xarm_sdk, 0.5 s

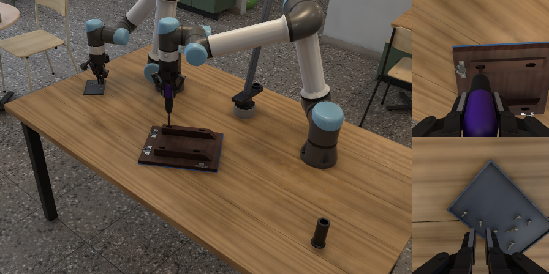R 311 -647 814, 0 0 -100, -4 -100 0, 12. L 368 -128 977, 1 0 -100, -50 87 0, 31. Camera 1465 943 1866, -63 -50 -59, -64 77 4
right.set_servo_cartesian([311.0, -646.5, 814.2, 180.0, 0.2, -2.2])
right.set_gripper_position(116)
left.set_servo_cartesian([367.8, -127.8, 976.6, -179.8, 0.6, -150.0])
left.set_gripper_position(313)

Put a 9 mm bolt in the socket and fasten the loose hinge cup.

right.set_servo_cartesian([311.1, -646.5, 814.4, 179.9, 0.1, -2.2])
left.set_servo_cartesian([367.8, -127.8, 969.7, -179.8, 0.5, -150.0])
left.set_gripper_position(212)
